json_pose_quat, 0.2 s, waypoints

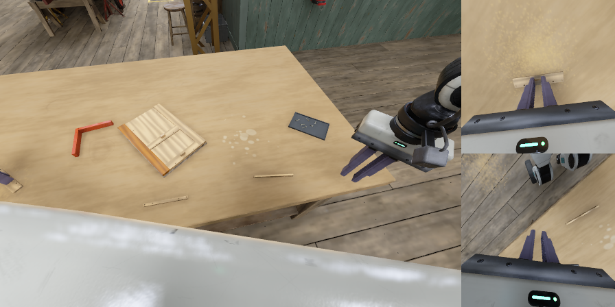R 372 -272 132, 0 -1 -100, 50 86 -1, 17. L 263 783 16, 0 0 -100, 35 94 0, 17. Base. Camera 140 10 516, 54 8 -84, 14 -99 0
{"right": {"position": [0.372, -0.272, 0.132], "rotation": [0.000, 0.260, 0.966, -0.003], "gripper": 0.017}, "left": {"position": [0.263, 0.783, 0.016], "rotation": [0.001, -0.177, -0.984, -0.001], "gripper": 0.017}, "base": [0.000, 0.000, 0.000]}

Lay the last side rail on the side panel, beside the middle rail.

{"right": {"position": [0.371, -0.271, 0.132], "rotation": [0.001, 0.267, 0.964, -0.002]}, "left": {"position": [0.263, 0.783, 0.018], "gripper": 0.000}}
